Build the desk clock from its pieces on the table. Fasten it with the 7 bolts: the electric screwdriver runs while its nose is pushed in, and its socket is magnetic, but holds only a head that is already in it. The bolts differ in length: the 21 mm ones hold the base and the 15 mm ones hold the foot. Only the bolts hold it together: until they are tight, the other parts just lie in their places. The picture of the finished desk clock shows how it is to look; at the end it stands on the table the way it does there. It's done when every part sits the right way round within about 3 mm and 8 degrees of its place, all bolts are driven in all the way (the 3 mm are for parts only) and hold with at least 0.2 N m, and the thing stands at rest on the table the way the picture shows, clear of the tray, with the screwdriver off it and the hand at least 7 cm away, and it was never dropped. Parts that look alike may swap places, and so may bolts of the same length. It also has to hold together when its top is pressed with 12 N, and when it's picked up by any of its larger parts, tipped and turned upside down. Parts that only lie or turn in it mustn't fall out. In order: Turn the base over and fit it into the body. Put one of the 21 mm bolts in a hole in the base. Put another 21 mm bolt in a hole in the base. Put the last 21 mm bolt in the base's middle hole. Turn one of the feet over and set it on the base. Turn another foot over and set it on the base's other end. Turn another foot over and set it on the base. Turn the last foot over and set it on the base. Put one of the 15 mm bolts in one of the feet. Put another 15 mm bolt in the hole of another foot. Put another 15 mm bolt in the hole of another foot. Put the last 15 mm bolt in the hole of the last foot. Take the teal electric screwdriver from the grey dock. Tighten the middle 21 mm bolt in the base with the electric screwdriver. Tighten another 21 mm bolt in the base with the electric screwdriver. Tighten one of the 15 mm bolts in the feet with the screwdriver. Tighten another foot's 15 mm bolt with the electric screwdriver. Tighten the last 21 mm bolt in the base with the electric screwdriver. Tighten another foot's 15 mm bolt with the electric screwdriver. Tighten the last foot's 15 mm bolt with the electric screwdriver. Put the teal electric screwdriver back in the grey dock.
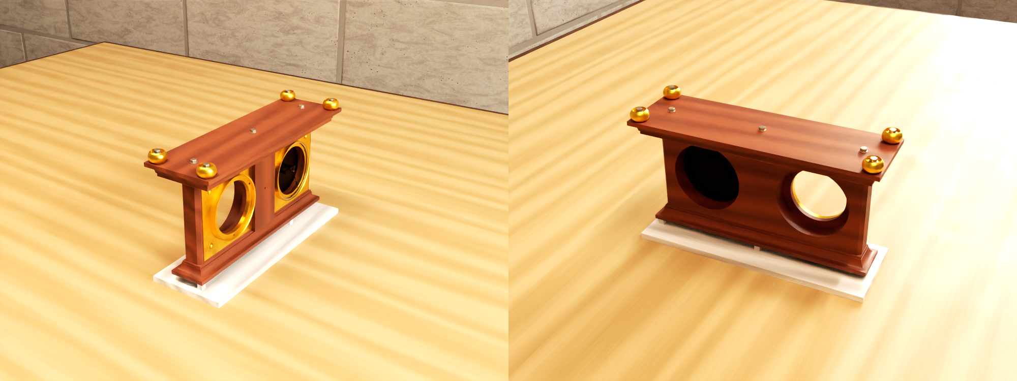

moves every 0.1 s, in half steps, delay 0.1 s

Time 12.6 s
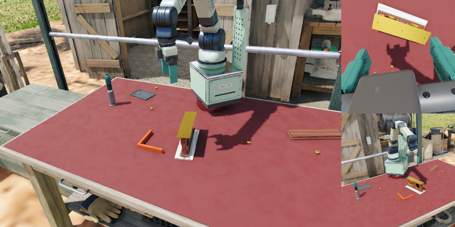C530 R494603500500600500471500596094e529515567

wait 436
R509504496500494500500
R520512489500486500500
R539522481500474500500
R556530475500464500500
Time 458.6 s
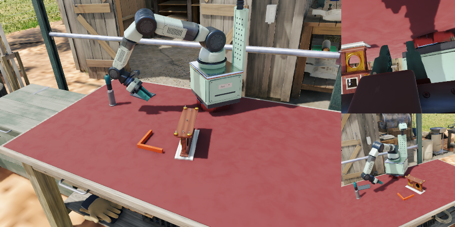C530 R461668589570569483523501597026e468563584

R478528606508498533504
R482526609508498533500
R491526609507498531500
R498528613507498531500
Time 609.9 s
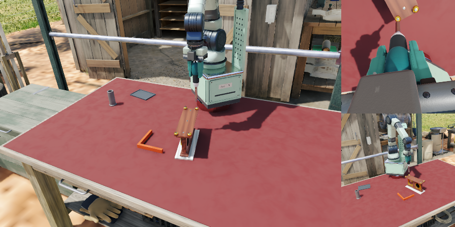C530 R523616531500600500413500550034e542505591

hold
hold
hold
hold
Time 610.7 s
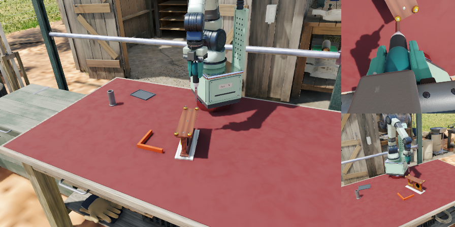C530 R523616531500600500413500550034e542505591

hold
hold
hold
hold
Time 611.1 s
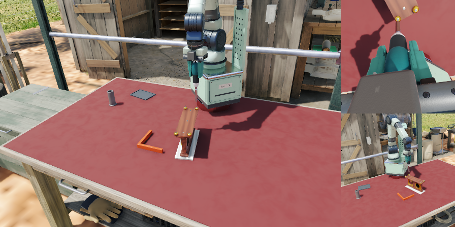C530 R523616531500600500413500550034e542505591

hold
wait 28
R498498500
R486500501
R470502503
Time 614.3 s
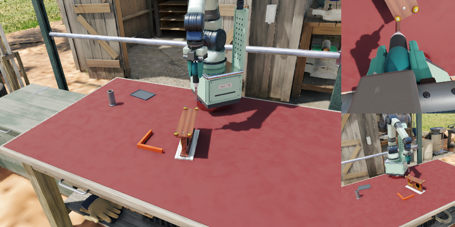C530 R523616531500600500413500550034e542505591

R454504507
R445506509
R450504507
R459502508
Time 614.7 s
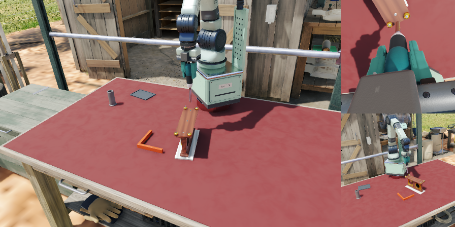C530 R514617532501600500413500550034e539506590

R478500503
hold
R500498500
hold
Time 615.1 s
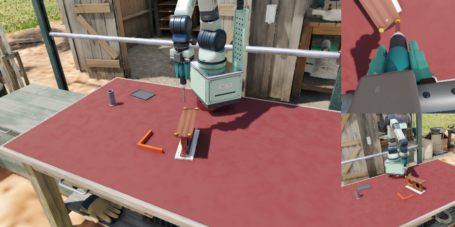C530 R509617533500600500413500550034e537506589

hold
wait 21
R500500500500504500500
R500502502500514500500
R502506501500528500500
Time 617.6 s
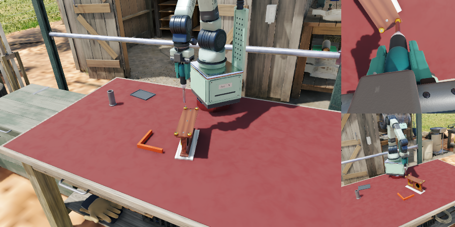C530 R509617533500600500415500552034e537506589

R505510503500544500500
R505512503500552500500
R505512503500548500500
R503510503500536500500
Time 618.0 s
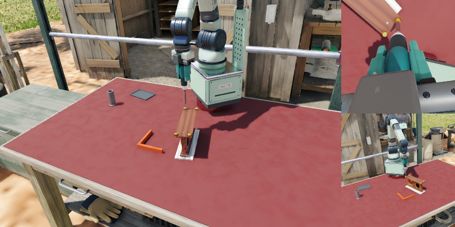C530 R509620534500600500435500576034e536507588

R503506503500522500500
R500504502
R500502500500502500500
R500502498
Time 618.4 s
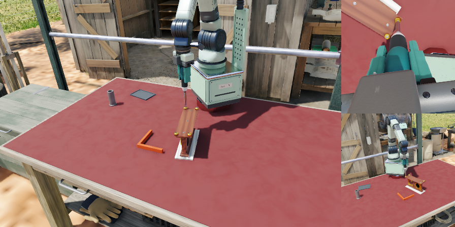C530 R510622534500600500446500584034e536507587

hold
R500500500
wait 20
R500502500
R500506500
